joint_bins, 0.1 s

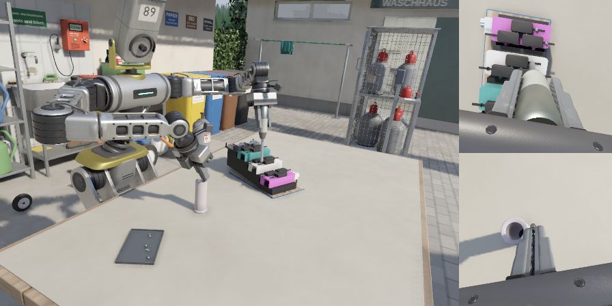R joints 85 50 -89 107 -83 58 -30, 457 -99 141, 13 52 -85, 99 -13 8, 2. L joints 92 54 -72 100 -91 94 18, 492 242 251, 25 -12 -96, -47 -88 -1, 34. Torso joints 350. Base. Camera 963 -850 526, -46 83 -32, 86 51 7

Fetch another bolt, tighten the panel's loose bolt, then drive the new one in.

120 121 130 125 126 113 133 1 128 128 128 128 128 128 128 55 128 128 128 128
